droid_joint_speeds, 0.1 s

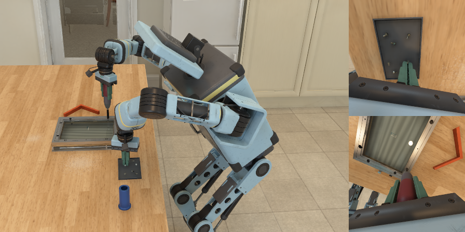R joints 142 76 -98 121 -80 97 22, 417 -370 171, 0 0 -100, 41 -91 1, 35. L joints 145 -1 -128 103 -71 50 149, 426 -16 15, 0 0 -100, 87 -49 0, 2. Torso joints 329. Base. Camera 808 1388 1043, -35 -81 -48, -93 38 4

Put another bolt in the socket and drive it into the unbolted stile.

[0.00, 0.00, 0.00, 0.00, 0.00, 0.00, 0.00, 0.78, 0.00, 0.00, 0.00, 0.00, 0.00, 0.00, 0.00, 0.97, 0.000, 0.000, 0.000, 0.00]
